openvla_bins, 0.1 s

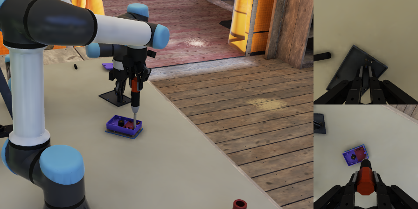R -79 -82 1570, -5 89 46, 74 34 -58, 32. L -171 -37 1926, -7 89 45, -19 43 -88, 10. Camera 876, 4 -89 -45

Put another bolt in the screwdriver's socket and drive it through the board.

128 128 128 128 128 128 68 128 128 128 128 128 128 30
